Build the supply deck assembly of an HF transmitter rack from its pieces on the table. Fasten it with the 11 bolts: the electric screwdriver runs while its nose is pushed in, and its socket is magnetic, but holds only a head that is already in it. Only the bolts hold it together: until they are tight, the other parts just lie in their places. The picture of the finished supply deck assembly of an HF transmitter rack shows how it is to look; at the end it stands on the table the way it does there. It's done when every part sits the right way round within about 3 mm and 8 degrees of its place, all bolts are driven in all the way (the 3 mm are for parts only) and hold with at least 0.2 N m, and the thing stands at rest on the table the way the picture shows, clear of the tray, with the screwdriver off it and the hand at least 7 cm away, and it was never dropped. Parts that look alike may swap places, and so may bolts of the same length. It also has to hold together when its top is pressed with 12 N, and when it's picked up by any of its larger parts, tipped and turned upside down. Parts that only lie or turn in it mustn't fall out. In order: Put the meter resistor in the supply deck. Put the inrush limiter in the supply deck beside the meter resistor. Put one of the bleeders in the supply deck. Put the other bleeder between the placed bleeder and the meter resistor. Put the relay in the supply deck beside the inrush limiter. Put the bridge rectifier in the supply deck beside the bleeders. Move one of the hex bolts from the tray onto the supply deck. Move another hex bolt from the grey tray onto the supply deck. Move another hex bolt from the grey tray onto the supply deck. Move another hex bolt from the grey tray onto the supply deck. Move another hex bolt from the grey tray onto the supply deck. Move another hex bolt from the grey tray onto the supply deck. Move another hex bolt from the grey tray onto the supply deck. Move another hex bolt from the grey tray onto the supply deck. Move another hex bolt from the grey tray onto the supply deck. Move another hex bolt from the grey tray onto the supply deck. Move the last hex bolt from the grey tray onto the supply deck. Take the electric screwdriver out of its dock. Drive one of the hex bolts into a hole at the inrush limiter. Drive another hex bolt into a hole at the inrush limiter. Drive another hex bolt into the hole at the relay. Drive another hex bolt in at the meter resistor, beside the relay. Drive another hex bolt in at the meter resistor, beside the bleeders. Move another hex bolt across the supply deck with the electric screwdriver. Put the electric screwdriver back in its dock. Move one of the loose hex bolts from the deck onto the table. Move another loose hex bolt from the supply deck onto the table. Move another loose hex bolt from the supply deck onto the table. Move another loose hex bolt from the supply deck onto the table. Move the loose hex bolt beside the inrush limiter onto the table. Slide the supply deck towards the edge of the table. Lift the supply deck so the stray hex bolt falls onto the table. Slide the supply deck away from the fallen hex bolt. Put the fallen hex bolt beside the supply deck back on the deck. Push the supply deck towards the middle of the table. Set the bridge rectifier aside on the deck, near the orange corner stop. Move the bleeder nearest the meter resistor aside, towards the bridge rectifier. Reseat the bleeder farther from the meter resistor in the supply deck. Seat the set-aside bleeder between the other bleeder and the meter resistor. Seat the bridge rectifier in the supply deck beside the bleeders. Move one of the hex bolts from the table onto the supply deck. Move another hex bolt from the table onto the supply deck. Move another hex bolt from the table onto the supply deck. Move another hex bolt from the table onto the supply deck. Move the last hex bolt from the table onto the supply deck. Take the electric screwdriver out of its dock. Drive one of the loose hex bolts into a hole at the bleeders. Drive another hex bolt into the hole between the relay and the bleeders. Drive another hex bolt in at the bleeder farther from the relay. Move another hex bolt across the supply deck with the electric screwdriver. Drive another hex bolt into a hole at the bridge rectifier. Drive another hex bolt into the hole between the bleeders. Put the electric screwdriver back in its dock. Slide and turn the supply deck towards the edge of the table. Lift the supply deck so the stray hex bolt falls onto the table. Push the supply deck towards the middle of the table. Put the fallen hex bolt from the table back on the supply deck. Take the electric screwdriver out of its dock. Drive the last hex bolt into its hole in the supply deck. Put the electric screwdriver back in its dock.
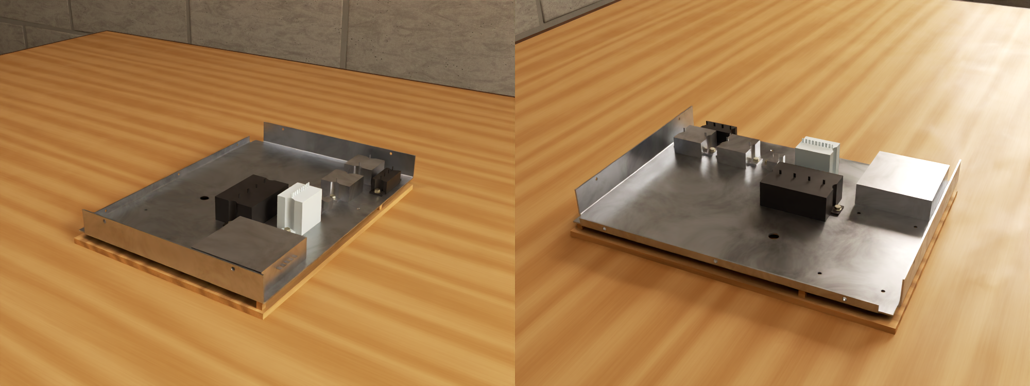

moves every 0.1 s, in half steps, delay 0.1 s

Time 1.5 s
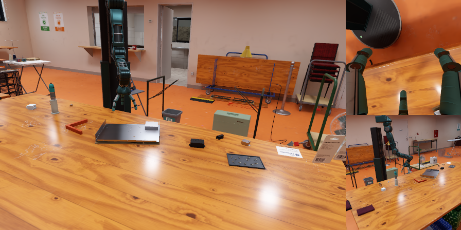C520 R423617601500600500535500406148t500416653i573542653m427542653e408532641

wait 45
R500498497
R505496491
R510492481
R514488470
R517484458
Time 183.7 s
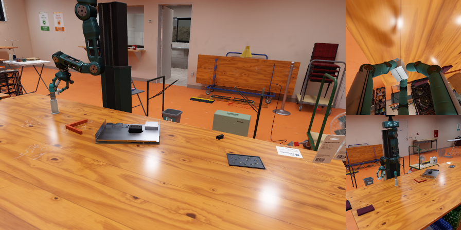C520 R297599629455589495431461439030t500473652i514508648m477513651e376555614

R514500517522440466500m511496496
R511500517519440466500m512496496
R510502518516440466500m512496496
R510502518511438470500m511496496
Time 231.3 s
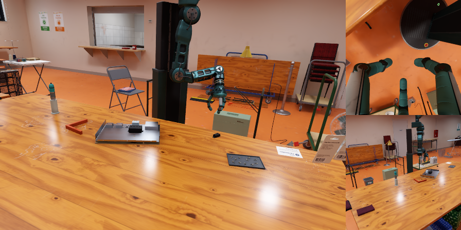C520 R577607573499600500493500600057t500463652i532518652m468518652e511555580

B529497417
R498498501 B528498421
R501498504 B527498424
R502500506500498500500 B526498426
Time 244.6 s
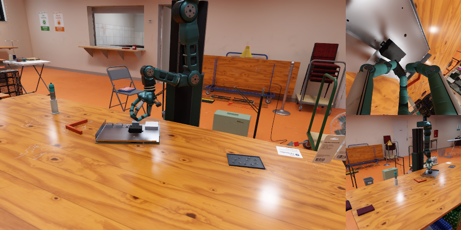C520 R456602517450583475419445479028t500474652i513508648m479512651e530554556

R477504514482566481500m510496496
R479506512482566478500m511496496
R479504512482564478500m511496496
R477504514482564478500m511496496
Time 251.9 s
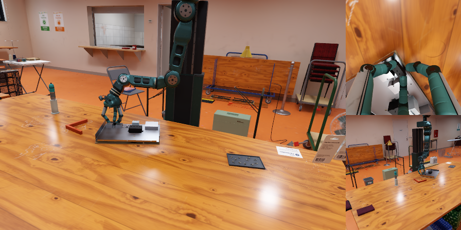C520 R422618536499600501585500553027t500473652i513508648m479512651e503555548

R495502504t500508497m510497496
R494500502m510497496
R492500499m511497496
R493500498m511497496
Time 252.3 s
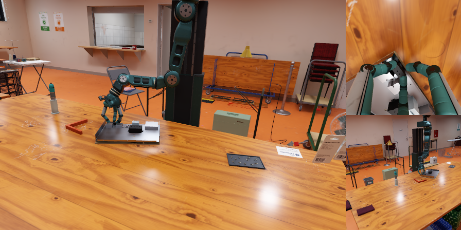C520 R422618537500600500585500553027t500474652i513508648m479512651e502555548

R496500495m511497496
R501500494t500506498m511496496
R503500495m511497496
R503502500m511497496
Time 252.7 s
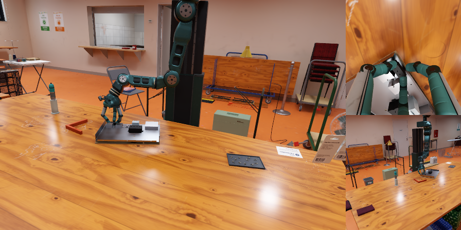C520 R422618536500600501585500553027t500474652i513508648m478512651e502555548

R503502503m511497496
R498502504m511497496
R497502503m511497496
R496502501t500508498i499499500m511497497
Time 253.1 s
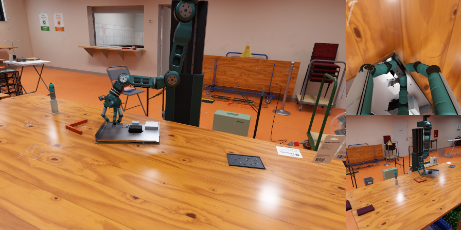C520 R422618537500600501585500553025t500475652i513508648m480511651e503555548

Rm511497497
Rm511497496
R497502500m511497496
Rm511497496
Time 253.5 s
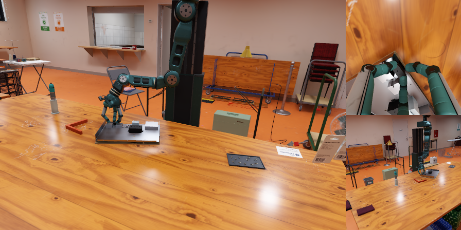C520 R422618537500600500585500553024t500476652i512507648m480511651e502555548

Rm511497496
Rm511497496
Rm511497496
Rm511497496
Rm511497496
Rm511497496
Rm511497496
Rm511497496
Rm511497496
Rm511497496
Rt500506498m510498496
Rt500503499m505499499
Rt500499500m499500500
Ri501501500
R498500501i501500500
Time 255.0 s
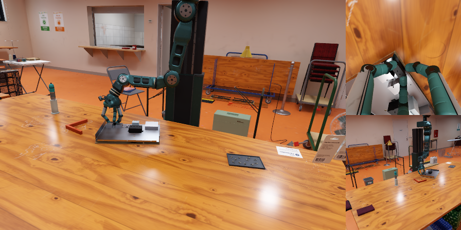C520 R422618537500600500585500553026t500475652i512507648m479512651e502555548

R498498501t500499500i501501500
R497498503t500498500i503501500m499501500
R498496501t500495500i504502501m496502500
R500496500t500497500
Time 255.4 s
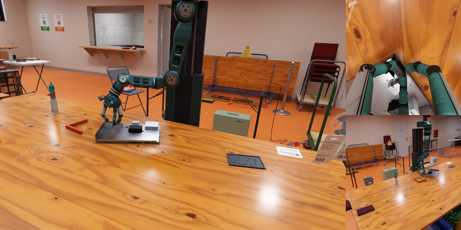C520 R421618537500600501585500553030t500473652i514508648m477513652e502555548

R502496499t500499500i502501500
R502494499i506503501
R500484500t500500501i507504502
R500474500i507504503m499500501
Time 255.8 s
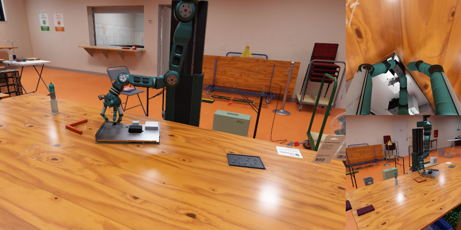C520 R422617537500600501585500553037t500471652i519511649m475515652e502555548

R502466499t500499500i505503502
R503462497i504502502
R502466499
R502476499
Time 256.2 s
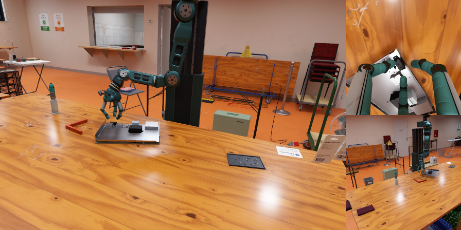C520 R422609537499600501585500553043t500470652i525515652m474515652e503555548

R500488500
hold
hold
R500500500
hold
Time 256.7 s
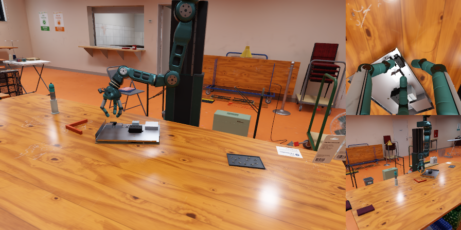C520 R422607537500600501585500553044t500470652i526515653m474515652e503555548

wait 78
R499498498500496500500
R499498498502488499500
R499496496503476497500
R499494493503464497500
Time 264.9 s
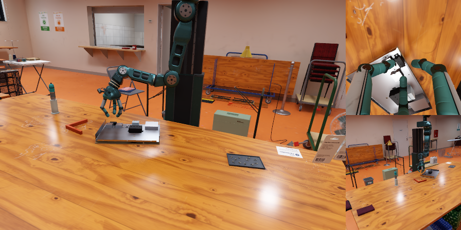C520 R422607536500600501582499558044t500470652i526515653m474515652e502555548

R497492490504450499500
R497490490503438500500
R497488487503432500500
R497488484504430502500
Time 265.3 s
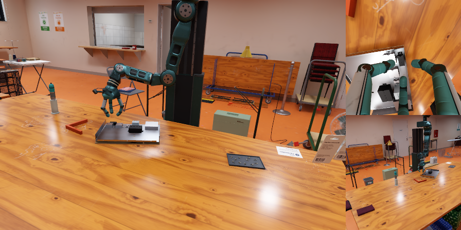C520 R421605534500600504554497584044t500470652i526515653m474515652e497554548

R497492484505430506500
R500494487506430508500
R501496489506430508500
R500498487509432511500
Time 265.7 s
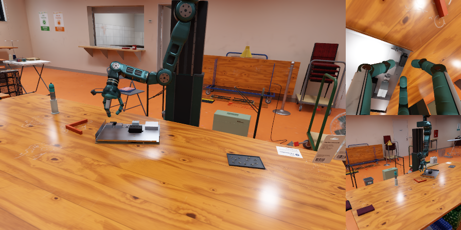C520 R421603531492599507505493600044t500470652i526515653m474515652e492553548

R500500487509432514500
R500502490511432517500
R498502491514434520500
R501502492515436521500
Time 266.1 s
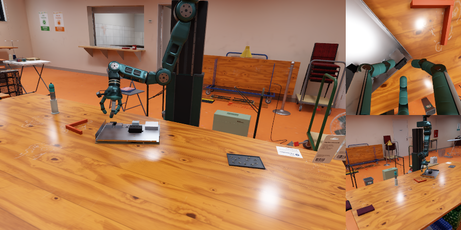C520 R420603529478597507458484589044t500470652i526515653m474515652e491553547

R501500492515436521500
R501500494516434523500
R499500496518434522500
R499498496518436522500
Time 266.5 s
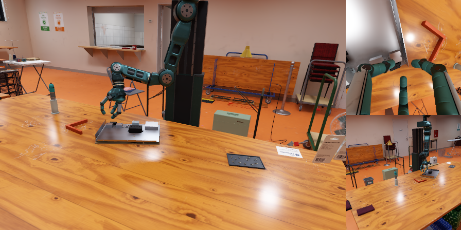C520 R420604528459591503426465558044t500470652i526515653m474515652e494553546

R498496494519436520500
R501498494519436520500
R499496493523436518500
R501498494523436515500
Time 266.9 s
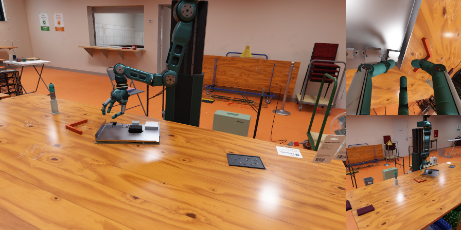C520 R419603526447585493416448514044t500470652i526515653m474515652e498554545

R499498493525434511500
R501500492526434507500
R501500492528436503500
R502502493527436498500
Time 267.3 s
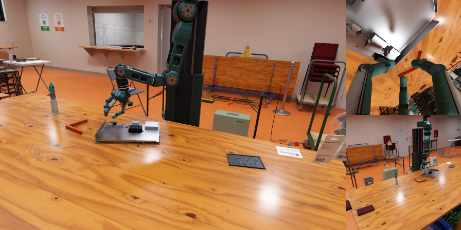C520 R420602525447583483424445465044t500470652i526515653m474515652e500555545

R501502494527436495500
R503504495529436491500
R503504495529438489500
R502504493530438486500
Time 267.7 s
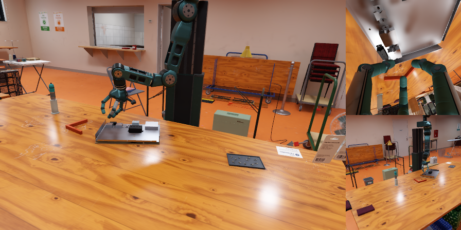C520 R420603524461589479449459424044t500470652i526515653m474515652e497554543

R502504493528438484500
R502502493527438483500
R502502493524436482500
R504502489522436482500
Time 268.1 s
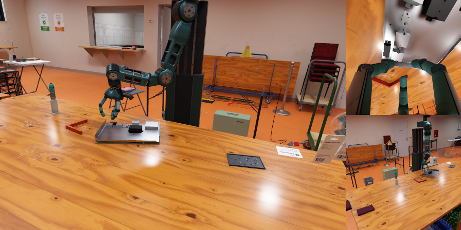C520 R421604523481597484486481403044t500470652i526515653m474515652e491552539

R504504489520434483500
R504506489517434486500
R505508491514432491500
R506512492511432494500
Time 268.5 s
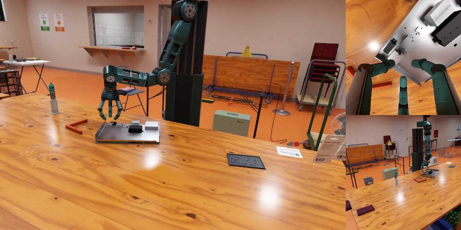C520 R422605520498600492532493405044t500470652i526515653m474515652e488551536

R508514494507432496500
R505514493506432501500
R505512493505438503500
R503510495504448505500
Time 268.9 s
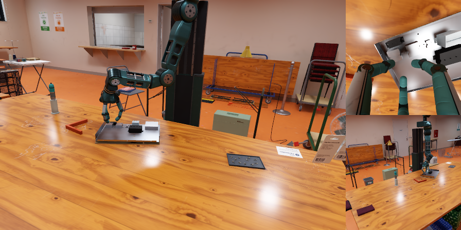C520 R423608519502600499573497432044t500470652i526515653m474515652e493552538

R503508497501462504500
R502504499500476503500
R500500497500486503500
hold
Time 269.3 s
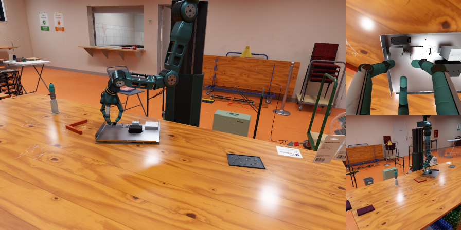C520 R423609518500600501588500453044t500470652i526515653m474515652e498554540

hold
hold
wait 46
R498500501500504500500
R498498501499510498500
